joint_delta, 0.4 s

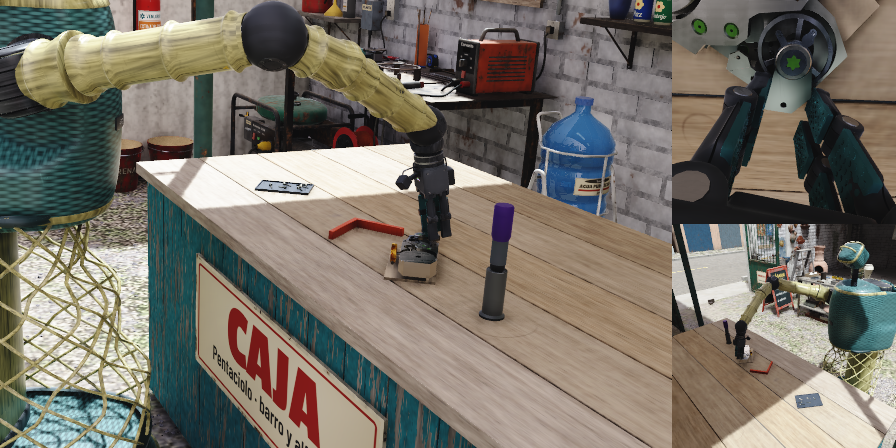R joints 107 20 54 81 -75 -55 41, 902 -37 67, 19 5 -98, -24 97 1, 31. Torso joints 582. Base. Camera 674 -1881 643, 0 95 -30, 100 1 6

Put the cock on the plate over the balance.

R499497498501500503504487 B500500500
